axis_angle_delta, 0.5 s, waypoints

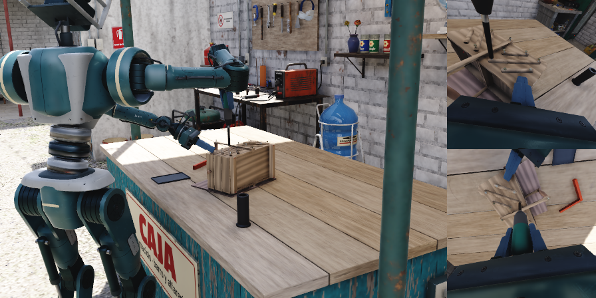R 505 -356 326, 13 -10 -99, 58 81 0, 32. L 421 -312 169, 12 -88 -47, -99 -13 -1, 0. Base. Camera -1197 -972 599, 91 34 -24, 35 -94 -3

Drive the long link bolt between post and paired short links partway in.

right position: 0.0 0.0 -0.5; rotation: 1.00 0.08 0.03 0.2; gripper: 0.0
left position: 0.1 0.0 -0.1; rotation: 0.98 0.18 -0.05 0.2
base: 0.0 0.0 0.0
